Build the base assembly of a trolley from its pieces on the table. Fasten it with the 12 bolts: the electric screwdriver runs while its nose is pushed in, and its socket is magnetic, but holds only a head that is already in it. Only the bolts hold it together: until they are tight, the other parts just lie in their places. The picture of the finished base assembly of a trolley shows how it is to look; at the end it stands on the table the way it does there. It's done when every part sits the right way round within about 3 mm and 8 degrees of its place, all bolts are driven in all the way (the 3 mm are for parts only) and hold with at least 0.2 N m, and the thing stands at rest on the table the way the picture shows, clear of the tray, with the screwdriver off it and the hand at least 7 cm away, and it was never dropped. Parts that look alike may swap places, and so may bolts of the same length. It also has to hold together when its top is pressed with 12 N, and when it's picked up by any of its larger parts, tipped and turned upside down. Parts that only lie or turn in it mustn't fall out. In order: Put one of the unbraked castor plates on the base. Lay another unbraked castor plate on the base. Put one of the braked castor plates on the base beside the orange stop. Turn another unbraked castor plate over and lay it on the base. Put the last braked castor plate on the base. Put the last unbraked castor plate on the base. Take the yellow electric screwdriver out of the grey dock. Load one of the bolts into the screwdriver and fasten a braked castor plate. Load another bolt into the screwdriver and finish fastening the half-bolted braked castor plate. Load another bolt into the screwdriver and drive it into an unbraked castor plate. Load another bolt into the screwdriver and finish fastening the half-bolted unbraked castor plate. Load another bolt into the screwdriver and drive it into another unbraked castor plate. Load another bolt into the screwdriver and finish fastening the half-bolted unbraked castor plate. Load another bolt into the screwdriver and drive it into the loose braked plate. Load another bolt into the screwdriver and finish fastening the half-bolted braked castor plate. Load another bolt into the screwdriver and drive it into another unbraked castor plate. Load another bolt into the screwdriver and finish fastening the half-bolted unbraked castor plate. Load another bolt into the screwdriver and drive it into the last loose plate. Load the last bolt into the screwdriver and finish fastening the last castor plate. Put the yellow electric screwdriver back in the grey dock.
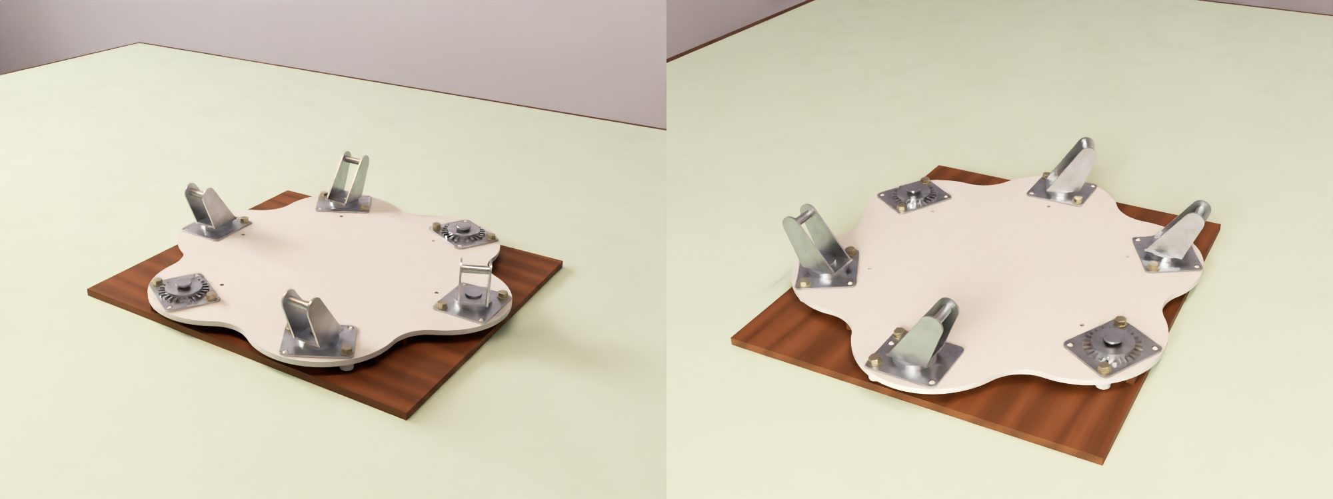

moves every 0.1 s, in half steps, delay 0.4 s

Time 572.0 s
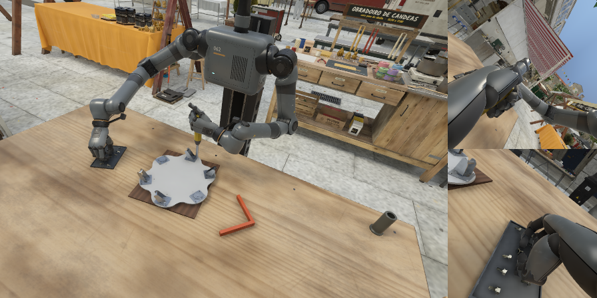C539 R391672430515599494488496401002t518532607i525560608m506544575r487541567e413608540 L483615453459485590588516544000t570407579i524460573m506461571r487465567e594636475

Rt499500501
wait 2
R498502499
hold
Ri500499499
Rt501503499i500497498m500500499r500500499
Ri500496498m500500497r500500497
hold
Rt500502499m500500497r500500497
Ri500499500m500500497r500500497
Rm500500497r500500497
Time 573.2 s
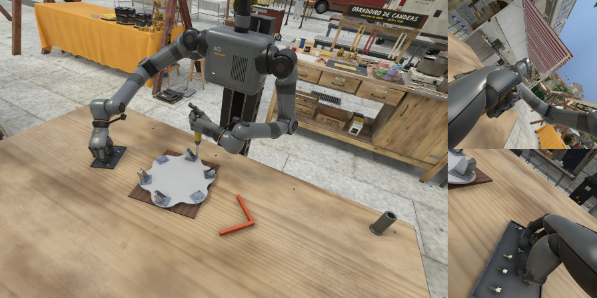C539 R391672430515599494488496401000t518534607i525558608m506544574r487541566e414608540 L483615453459484590588516544000t570407579i524460573m506461571r487465567e594636475

Rt500501500i500499500m500500497r500500497
R501502498t500501500i500499500m500500497r500501498
Ri500499500
Rt500502500i500499500r500501499
Ri500499500m500501499
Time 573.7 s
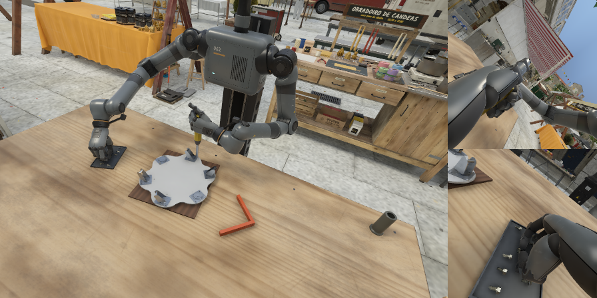C539 R391672430515599494488496401000t518537606i525555607m506544569r487541561e414608540 L483615453459484590588516544000t570407579i524460573m506461571r487465567e594636475

Ri500499500
R501502498t500501500i500498500
R501504498
hold
Rt500502500
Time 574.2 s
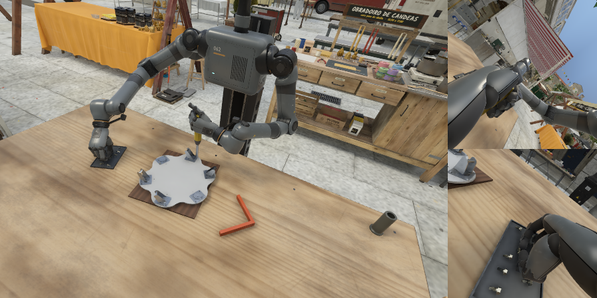C539 R392672430515599494488496401000t518539606i525554607m506544566r487542559e414608539 L483615453459485590588516544000t570407579i524460573m506461571r487465567e594636475

hold
R498502499i500498499
hold
hold
Re513518498
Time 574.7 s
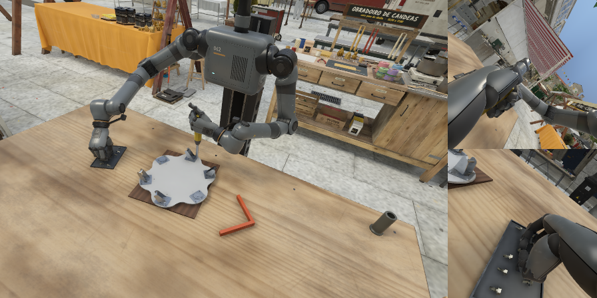C539 R392672430515599494488496401000t518539606i525554608m506545566r487542559e414608539 L483615453459485590588516544000t570407579i524460573m506461571r487465567e594636475

R500500500t500503499i499495498
R500494500t501505498i500494497m500500499r500500499
R499488498r500501498
R499486498
R501490498t501502500i500497498r500500501
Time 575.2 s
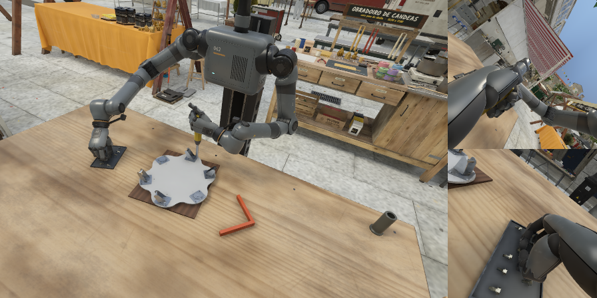C539 R391672430515599494488496401000t518540606i525554608m506545566r487542559e415610539 L483615453459484590588516544000t570407579i524460573m506461571r487465567e594636475

Rm500500502r500499502
Rr500499503
Rm500499503
hold
hold
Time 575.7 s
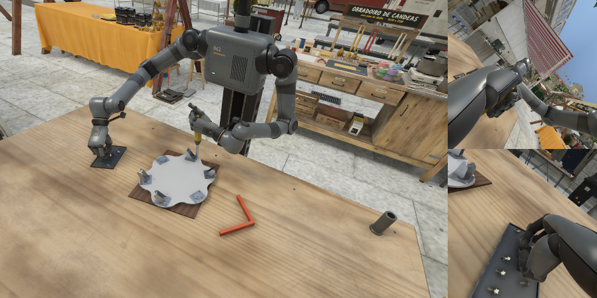C539 R392669430515599494488496401000t517540607i524553608m506545565r487542558e415610540 L483615453459484590588516544000t570407579i524460573m506461571r487465567e594636475

hold
hold
Rr500500501
hold
R498500499
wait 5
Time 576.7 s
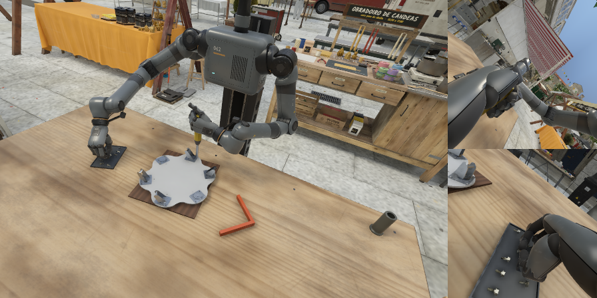C539 R391669430515599494488496401000t517540607i524553609m506544568r487542561e415610540 L483615453459485590588516544000t570407579i524460573m506461571r487465567e594636475

hold
hold
hold
hold
hold
hold
Ri500496497
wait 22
R501494498 L499506496
R501478498502500499500 L499498496
R509462499504502493500 L501486498
R526452497508508481500 L501470498
R544452499512512468500 L500448500
R556462500513516456500 L499426502
R563476500515518452500 L489416497500502500500
R565484501513516450500 L460418486500506500500
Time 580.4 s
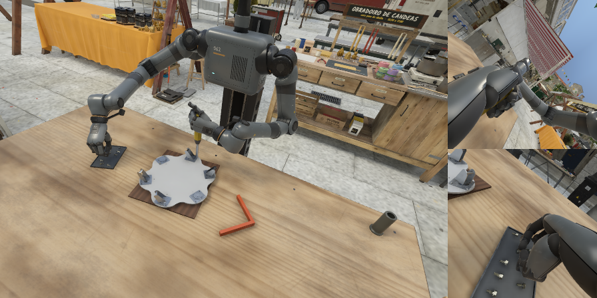C539 R392665430517598496487498401000t517540607i524553608m506544568r487542561e414608540 L483614453458484590589515544000t570407579i524461573m506462571r487465567e595636475

R565488501511516449500 L434426476500508500500
R562490502509518449500 L419438471498510499500
R566490503508518448500 L416446472498510499500
R564490503505518449500 L429456478498508499500
R566490503503516449500 L445466483498506499500
